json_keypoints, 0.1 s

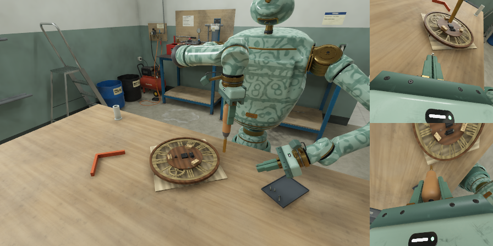R 515 -14 267, -1 0 -100, -78 -63 1, 34. L 498 120 87, 30 -83 -47, -93 -37 7, 2. Base. Camera 1099 160 578, -75 -45 -49, -51 86 -1
{"right": {"points": [515.6, -13.8, 387.1, 535.9, 2.7, 266.9, 493.8, -31.1, 267.3]}, "left": {"points": [461.7, 219.7, 143.2, 487.7, 115.9, 87.8, 508.0, 124.1, 86.3]}, "base": [0.0, 0.0, 0.000]}

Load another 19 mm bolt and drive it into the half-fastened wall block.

{"right": {"points": [523.2, 27.6, 395.9, 539.9, 41.2, 275.8, 505.4, 13.5, 276.0]}, "left": {"points": [472.5, 202.2, 125.5, 503.7, 89.6, 96.4, 522.6, 96.8, 95.9]}, "base": [0.0, 0.1, 0.000]}
